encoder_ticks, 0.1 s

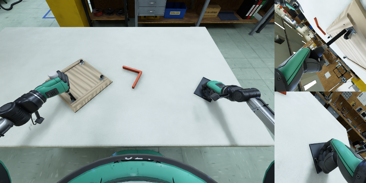R joints -8 47 0 100 47 -42 -1, 457 -379 -3, 8 1 -100, 99 15 8, 0, tips 18 42 104, 19 53 106, 7 45 63, -10 43 56, -22 42 51. L joints -37 52 15 121 -31 6 -16, 462 344 159, 96 27 -9, -25 95 16, 0, tips 35 -64 102, 20 -39 66, 6 -37 67, -10 -33 62, -22 -32 59. Torso joints 280. Base. Head 0 52. Camera 111 1 561, 54 0 -84, 0 -100 0
1953,2588,2045,3187,2587,1574,2031,0,18,42,104,19,53,106,7,45,63,-10,43,56,-22,42,51,1628,2637,2216,3425,1690,2112,1870,0,35,-64,102,20,-39,66,6,-37,67,-10,-33,62,-22,-32,59,280,0,0,2048,2049,2640

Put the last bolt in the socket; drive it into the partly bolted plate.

1956,2585,2040,3180,2586,1577,2028,0,19,45,103,20,50,105,7,44,63,-11,43,55,-21,42,51,1626,2644,2217,3426,1693,2108,1875,0,35,-66,102,21,-46,56,5,-45,61,-11,-41,56,-21,-40,48,280,0,0,2048,2050,2640
